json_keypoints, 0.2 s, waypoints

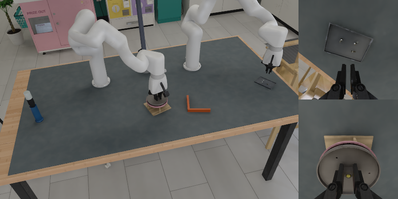R 417 -10 92, -4 -1 -100, 29 -96 0, 17. L 358 736 88, 0 -1 -100, -64 -77 0, 8. Camera 1552 -256 1082, -74 13 -66, 22 97 -6
{"right": {"points": [421.3, -8.8, 212.2, 411.7, 7.3, 92.3, 422.3, -28.0, 92.4]}, "left": {"points": [358.1, 736.8, 208.1, 349.2, 725.2, 88.2, 367.3, 746.8, 88.0]}}

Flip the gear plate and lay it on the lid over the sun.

{"right": {"points": [421.1, -9.8, 210.2, 413.1, -1.2, 90.3, 418.4, -20.5, 90.3]}, "left": {"points": [357.9, 736.9, 208.1, 348.8, 724.9, 88.2, 367.5, 747.2, 88.1]}}
